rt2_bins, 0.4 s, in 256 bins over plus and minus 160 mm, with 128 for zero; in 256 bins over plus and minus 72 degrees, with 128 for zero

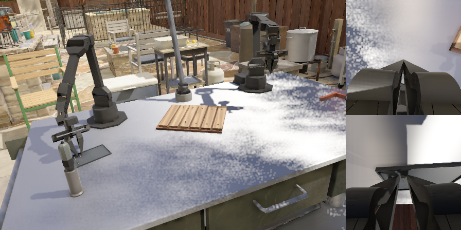R 372 -625 17, 55 15 -82, -26 96 0, 13. L 327 352 188, 8 -4 -100, -41 -91 0, 0. Camera 1384 -551 574, -86 29 -41, 35 93 -8

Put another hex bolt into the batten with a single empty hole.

0 128 129 128 128 128 128 248 128 128 128 128 128 128 255
